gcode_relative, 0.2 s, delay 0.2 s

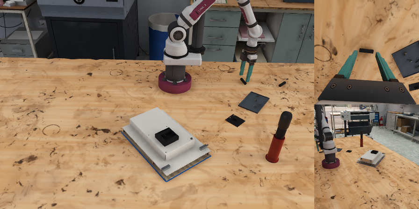R -39 362 38, 0 -1 -100, 96 28 0, 57. Camera 1276 -46 815, -80 -3 -60, -4 100 0

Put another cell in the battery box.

G91 G1 X-0.3 Y0.0 Z-5.8
